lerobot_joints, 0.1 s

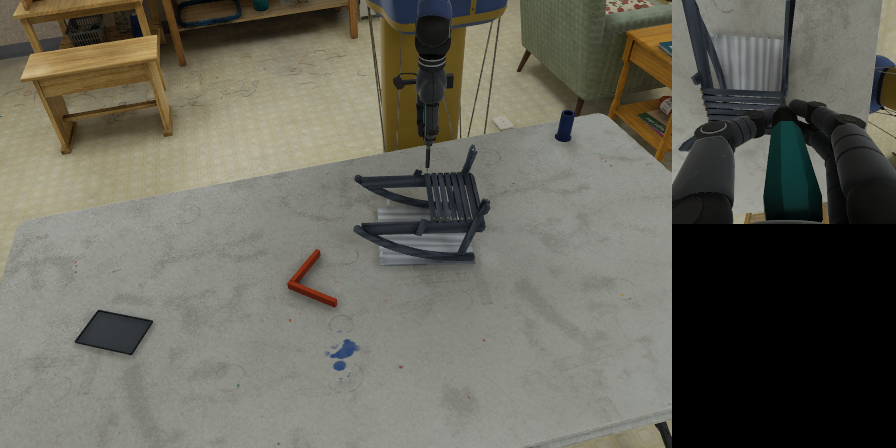R joints 116 43 -122 109 -72 15 -13, 727 -276 255, -2 1 -100, -97 24 3, 17, tips 0 -23 176, 15 16 177, -15 19 177. Torso joints 726. Base. Camera 1864 -687 1038, -74 11 -66, 20 98 -7
{"j1.pos": 115.5, "j2.pos": 42.6, "j3.pos": -121.6, "j4.pos": 109.2, "j5.pos": -71.8, "j6.pos": 14.5, "j7.pos": -12.8, "grip.pos": 11, "thumb_x.pos": 0.0, "thumb_y.pos": -22.6, "thumb_z.pos": 176.0, "index_x.pos": 15.2, "index_y.pos": 15.6, "index_z.pos": 177.3, "middle_x.pos": -15.2, "middle_y.pos": 18.6, "middle_z.pos": 177.0, "t1.pos": 726.1, "forward.pos": 0.0, "left.pos": 0.0, "turn_left.pos": 0.0}

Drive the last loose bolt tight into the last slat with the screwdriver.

{"j1.pos": 115.1, "j2.pos": 42.7, "j3.pos": -121.6, "j4.pos": 109.3, "j5.pos": -71.5, "j6.pos": 14.1, "j7.pos": -12.7, "grip.pos": 2, "thumb_x.pos": 0.0, "thumb_y.pos": -2.2, "thumb_z.pos": 167.4, "index_x.pos": 15.2, "index_y.pos": -1.4, "index_z.pos": 169.4, "middle_x.pos": -15.2, "middle_y.pos": 1.7, "middle_z.pos": 170.2, "t1.pos": 726.1, "forward.pos": 0.0, "left.pos": 0.0, "turn_left.pos": 0.0}
